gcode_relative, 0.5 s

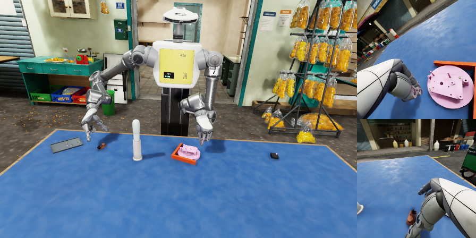R 478 -399 76, 25 53 -81, 88 -48 -4, 74, tips 9 -10 133, 16 112 134, 7 47 80, -11 43 71. L 477 167 58, 0 0 -100, -87 -50 0, 0, tips 18 -46 133, 19 -53 135, 7 -48 68, -11 -46 60. Base. Camera 1391 39 628, -90 -1 -43, -3 100 5

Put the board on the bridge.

T1 G91 G1 X5.6 Y4.9 Z-23.6 A0.4 B0.6 C0.0 S50.1
T1 M100 (thumb) 3.2 17.0 0.1
T1 M100 (index) 0.0 -12.0 0.8
T2 G91 G1 X12.8 Y-2.4 Z1.0 A-1.3 B-3.9 C-11.1 S0.5
